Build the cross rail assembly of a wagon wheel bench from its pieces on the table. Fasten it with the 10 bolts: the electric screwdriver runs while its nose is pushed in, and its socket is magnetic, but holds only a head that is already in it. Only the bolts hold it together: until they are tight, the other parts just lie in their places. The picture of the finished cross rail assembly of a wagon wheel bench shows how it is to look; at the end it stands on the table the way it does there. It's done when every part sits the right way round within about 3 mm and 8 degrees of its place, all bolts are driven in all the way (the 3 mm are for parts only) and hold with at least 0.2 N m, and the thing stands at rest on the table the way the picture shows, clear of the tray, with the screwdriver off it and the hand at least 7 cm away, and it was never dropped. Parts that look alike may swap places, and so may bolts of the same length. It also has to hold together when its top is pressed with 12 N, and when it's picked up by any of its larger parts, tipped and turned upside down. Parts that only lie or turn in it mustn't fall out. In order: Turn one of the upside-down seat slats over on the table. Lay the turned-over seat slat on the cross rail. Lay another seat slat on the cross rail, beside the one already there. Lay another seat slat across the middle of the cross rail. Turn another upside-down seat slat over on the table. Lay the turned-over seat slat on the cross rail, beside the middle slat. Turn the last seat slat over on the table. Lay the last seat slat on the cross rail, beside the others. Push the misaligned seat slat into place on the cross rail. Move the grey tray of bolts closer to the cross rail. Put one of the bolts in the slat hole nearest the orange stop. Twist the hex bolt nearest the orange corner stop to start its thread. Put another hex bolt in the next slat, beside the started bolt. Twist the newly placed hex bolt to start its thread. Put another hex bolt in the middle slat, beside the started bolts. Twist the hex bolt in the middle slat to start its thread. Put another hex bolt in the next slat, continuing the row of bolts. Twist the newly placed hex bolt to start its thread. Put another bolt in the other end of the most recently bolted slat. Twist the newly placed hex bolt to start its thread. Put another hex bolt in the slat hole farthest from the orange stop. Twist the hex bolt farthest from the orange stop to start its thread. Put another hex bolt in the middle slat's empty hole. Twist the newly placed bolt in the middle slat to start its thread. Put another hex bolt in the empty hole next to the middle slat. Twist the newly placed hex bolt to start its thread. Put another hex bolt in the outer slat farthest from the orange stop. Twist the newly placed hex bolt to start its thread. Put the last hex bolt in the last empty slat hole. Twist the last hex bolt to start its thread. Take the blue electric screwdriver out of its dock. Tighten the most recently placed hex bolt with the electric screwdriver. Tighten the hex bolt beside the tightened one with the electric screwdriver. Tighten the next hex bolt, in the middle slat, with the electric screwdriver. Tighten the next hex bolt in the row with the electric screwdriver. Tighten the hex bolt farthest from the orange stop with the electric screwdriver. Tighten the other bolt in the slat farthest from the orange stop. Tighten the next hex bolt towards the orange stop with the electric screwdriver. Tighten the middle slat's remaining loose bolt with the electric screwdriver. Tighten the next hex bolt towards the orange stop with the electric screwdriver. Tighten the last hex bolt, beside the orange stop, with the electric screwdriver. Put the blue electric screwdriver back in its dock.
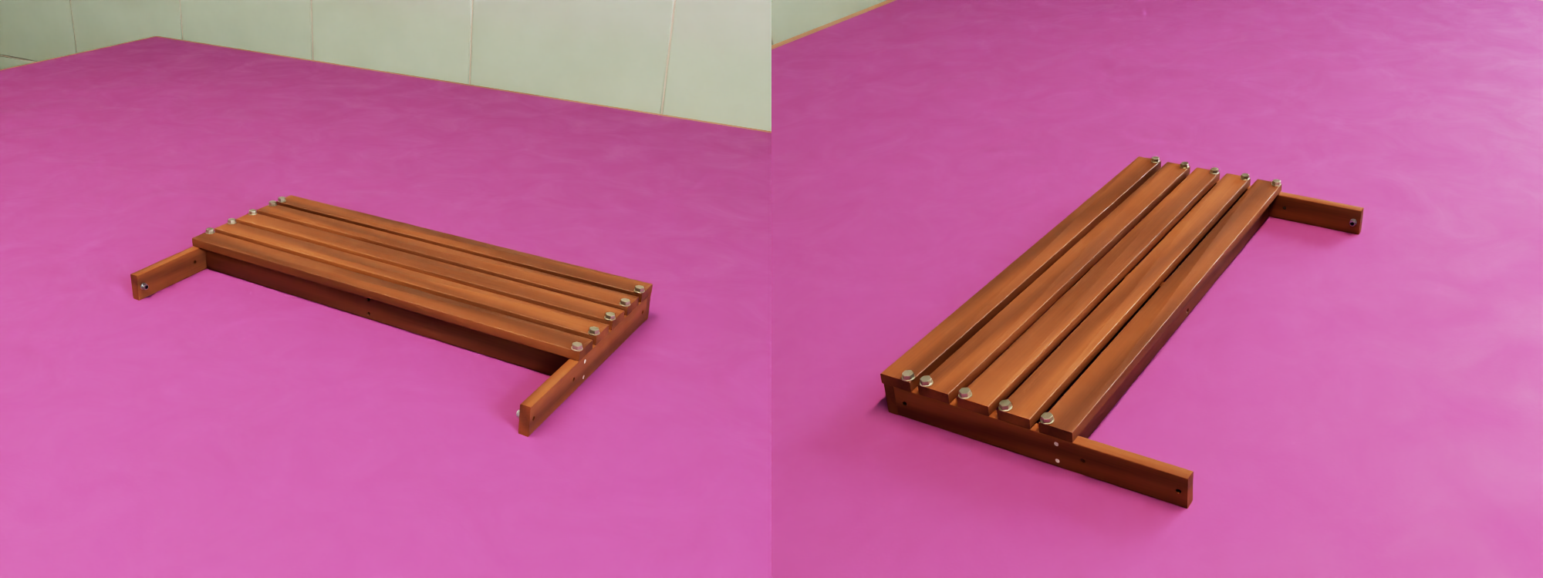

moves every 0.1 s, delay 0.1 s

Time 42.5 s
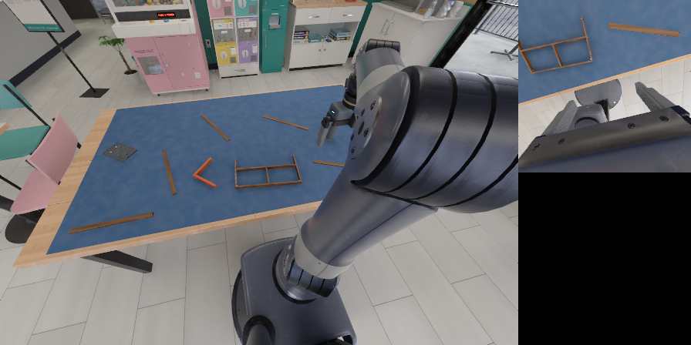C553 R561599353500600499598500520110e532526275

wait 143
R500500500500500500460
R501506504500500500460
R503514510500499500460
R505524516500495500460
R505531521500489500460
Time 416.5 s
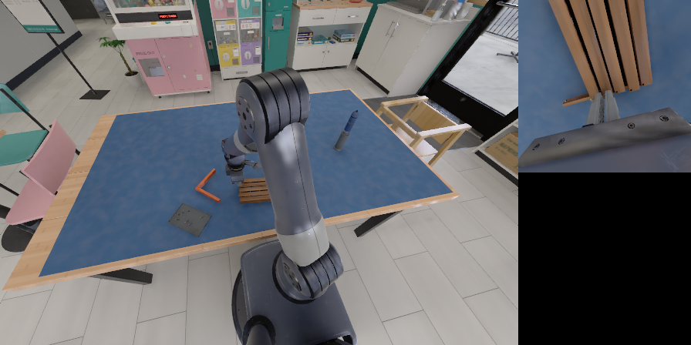C553 R479665357500600500509500400006e507540312

hold
hold
hold
hold
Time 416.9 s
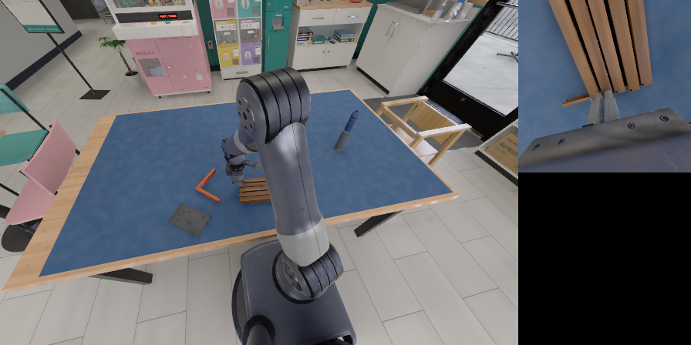C553 R479665357500600500509500400006e507540312

hold
hold
hold
hold
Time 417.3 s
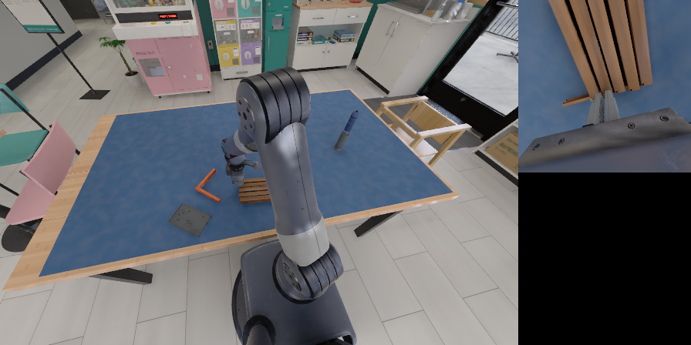C553 R479665357500600500509500400006e507540312

hold
hold
hold
hold
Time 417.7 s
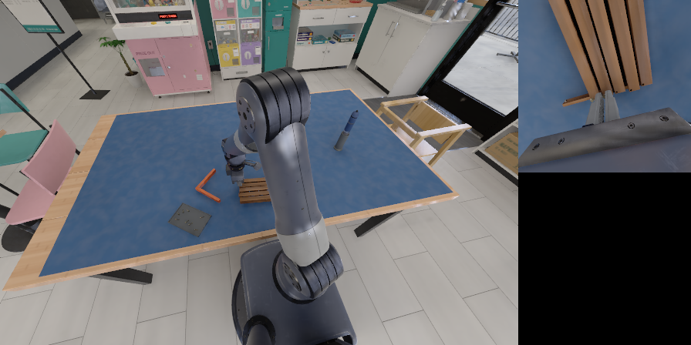C553 R479665357500600500509500400006e507540312

hold
hold
hold
hold
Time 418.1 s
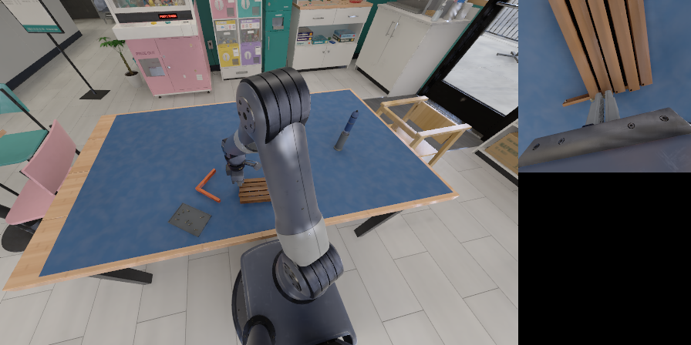C553 R479665357500600500509500400006e507540312

hold
hold
hold
hold
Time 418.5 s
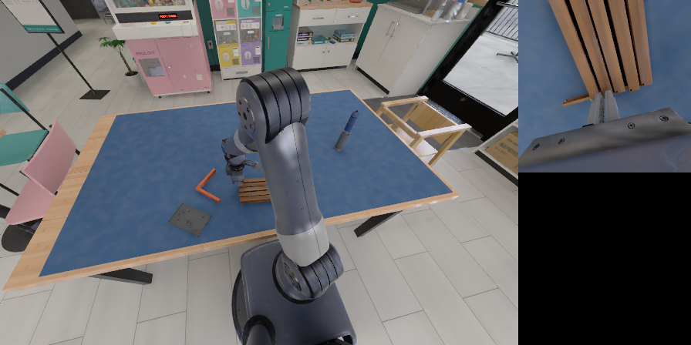C553 R479665357500600500509500400006e507540312

hold
hold
hold
hold
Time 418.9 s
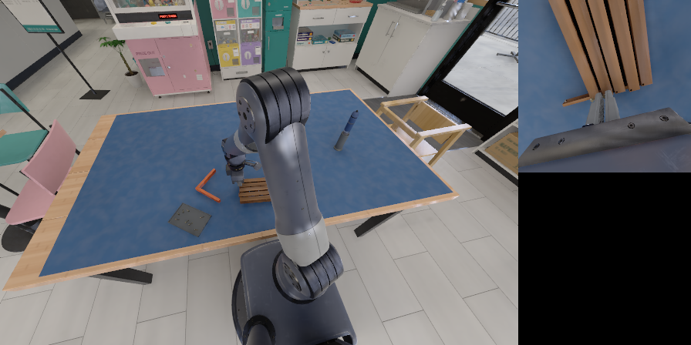C553 R479665357500600500509500400006e507540312

hold
hold
hold
hold
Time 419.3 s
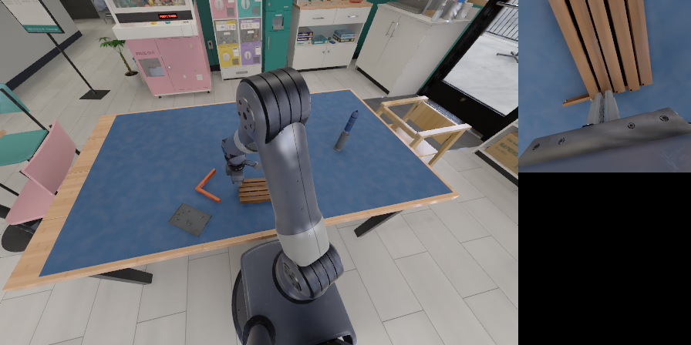C553 R479665357500600500509500400006e507540312

hold
hold
hold
hold
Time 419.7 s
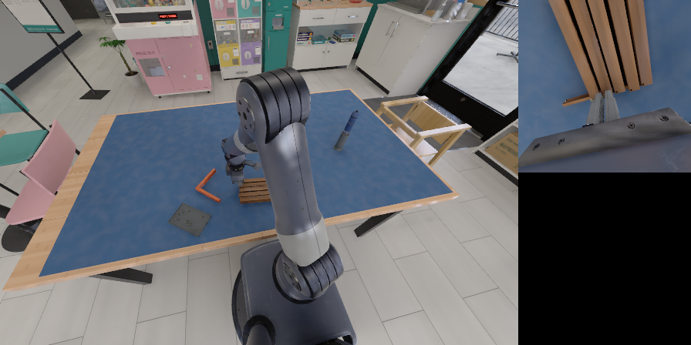C553 R479665357500600500509500400006e507540312

hold
hold
hold
hold
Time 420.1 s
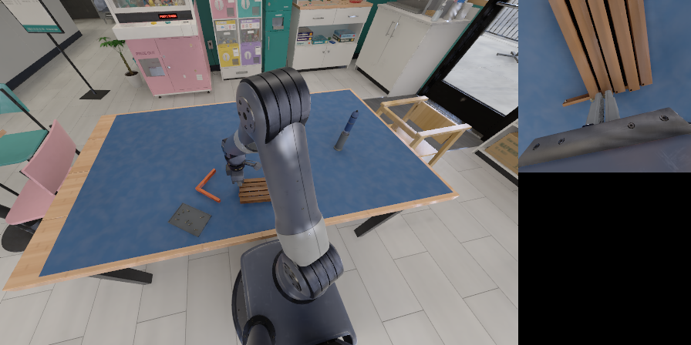C553 R479665357500600500509500400006e507540312

hold
hold
hold
hold
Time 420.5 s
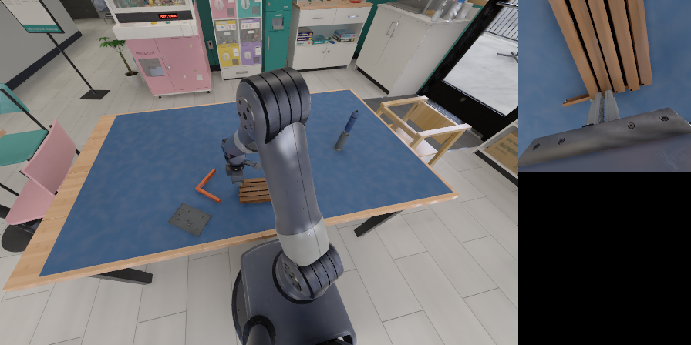C553 R479665357500600500509500400006e507540312

R500500500500509500500
R500501500500521500500
R500501500499535500500
R501500500499546500500
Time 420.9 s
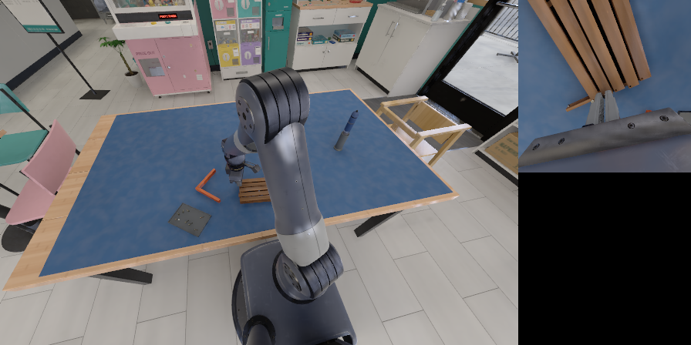C553 R479665357500600499479500402006e507540312

R501500500500545500500
R500501500501537500505
R500501500501524500500
R501500499500510501500
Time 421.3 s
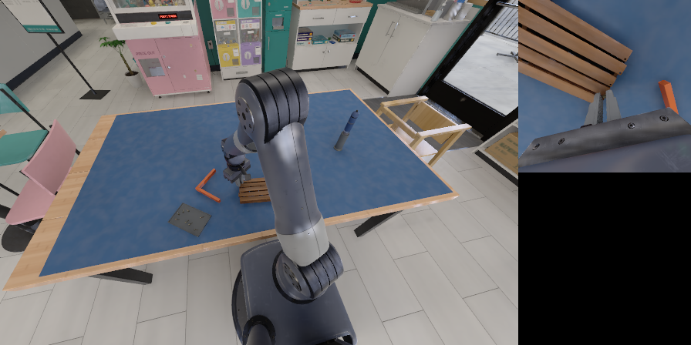C553 R479665358501600500431500428011e507540313

R501499499
R501499500500500500500
R501497500
R501493499
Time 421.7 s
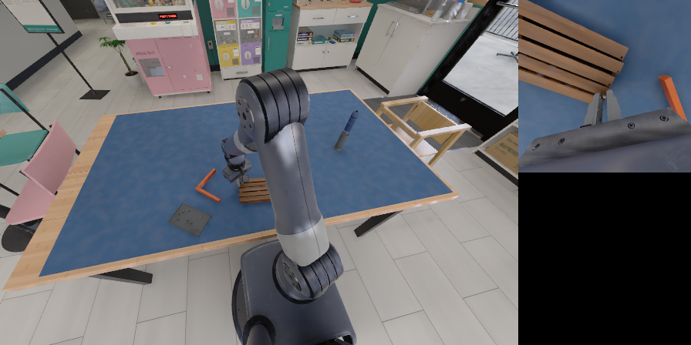C553 R479665357500600500429500429011e507540312

R498487498
R494482496500499500504
R487481491500488499500
R479484485499474499500
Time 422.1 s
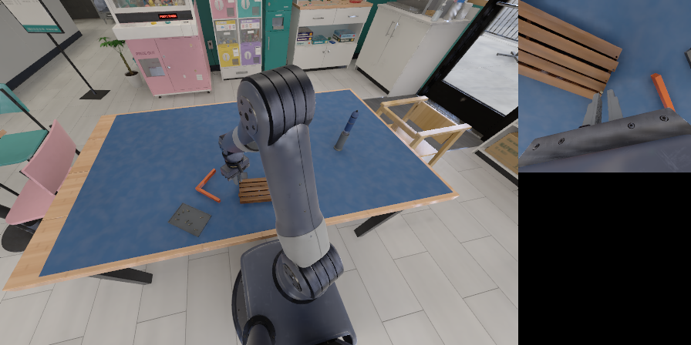C553 R476658355501600500435500424015e508537307

R477490484496465498497
R479495485494460496500
R481499485493459495500
R482501485492460496500
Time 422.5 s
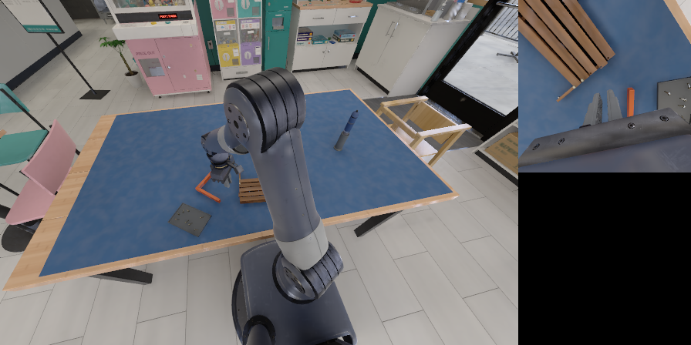C553 R466655349508599494487495401012e502538306

R482501486491461497500
R482501486491460497500
R482501486490460497500
R482500486489460497500
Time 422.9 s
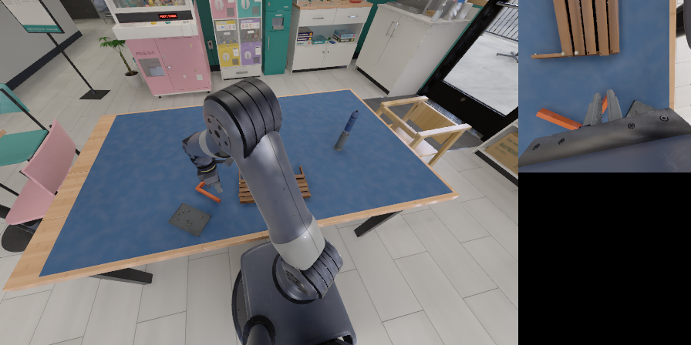C553 R458656342519597488545481413012e494542306

R482501486488460497500
R482501486488461497500
R481501486487461498500
R481500485486461498500
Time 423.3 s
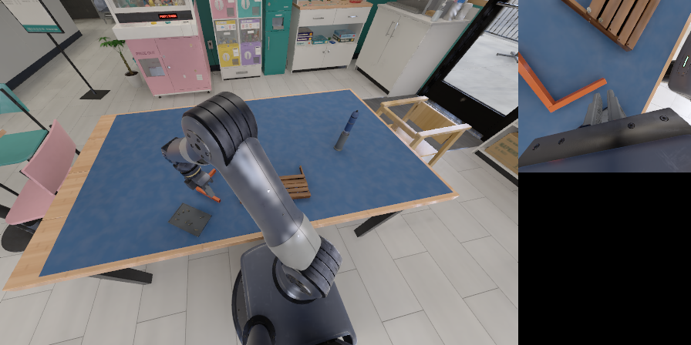C553 R450657339532594485584465458012e484549308

R482500486485462498500
R481500486484462498500
R480500486483462498500
R480500486482462498500
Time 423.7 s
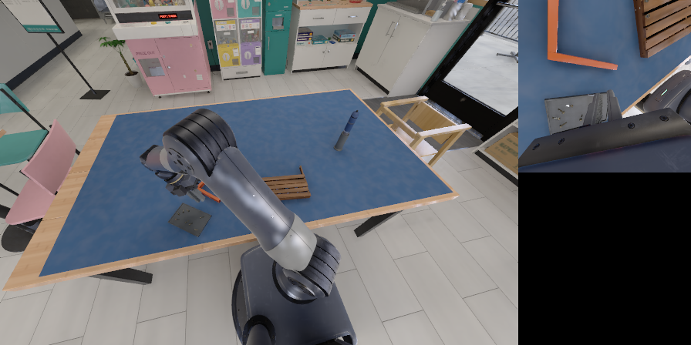C553 R441657333544588485589459521012e475556306

R481500486482464498500
R480501486481464498500
R479501486480463498500
R479501486479464498500
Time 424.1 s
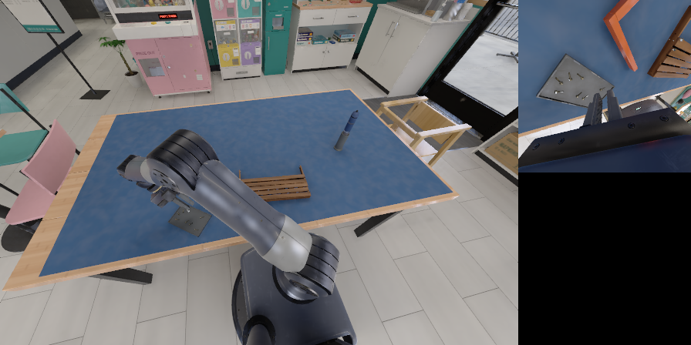C553 R432658327555582487560471574012e465565303

R478501485479465498500
R477502485479466498500
R479510486483473498500
R483520489490484499500
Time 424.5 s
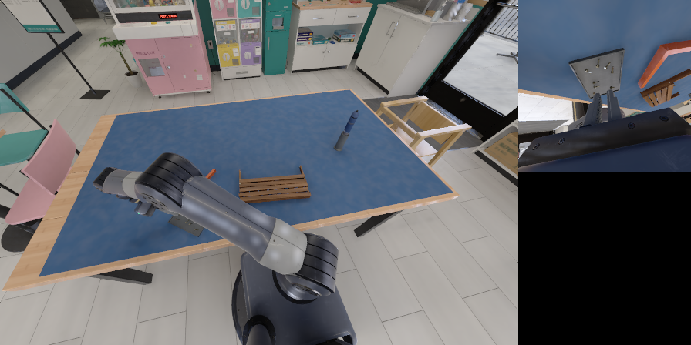C553 R422660320563577492517496599012e456577299

R490522493496492500500
R497517497
R500510499500500500500
hold
